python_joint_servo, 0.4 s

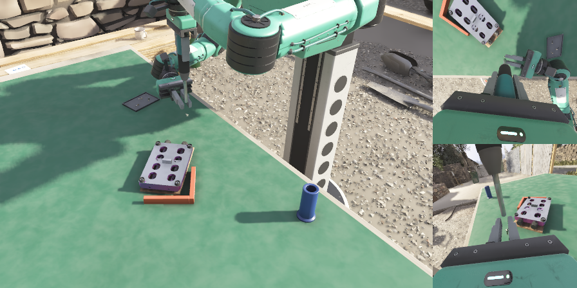R joints -6 30 -18 117 -82 55 -72, 417 -79 864, 17 97 -17, 99 -17 0, 14. L joints 89 10 -83 110 91 -97 -89, 422 -69 1038, -1 0 -100, -16 -99 0, 34. Torso joints 649. Base. Camera 975 887 1527, -46 -66 -59, -82 57 0
right.servo_j([-0.107, 0.531, -0.317, 2.037, -1.424, 0.962, -1.258])
right.gripper.move(0.014)
left.servo_j([1.554, 0.166, -1.452, 1.925, 1.591, -1.684, -1.549])
left.gripper.move(0.034)
torso.move(0.649)
base.move(0.000, 0.000, 0.000)

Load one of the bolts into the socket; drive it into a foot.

left.servo_j([1.555, 0.166, -1.451, 1.925, 1.593, -1.686, -1.549])
left.gripper.move(0.024)
